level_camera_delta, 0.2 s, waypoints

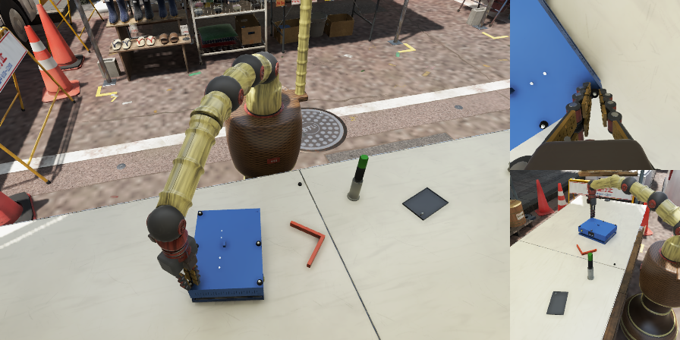R -220 844 412, 0 100 -1, -51 -1 -86, 14. Base. Camera 961, -3 70 71, 100 4 0

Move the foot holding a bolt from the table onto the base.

R500505500500500500498 B500500500
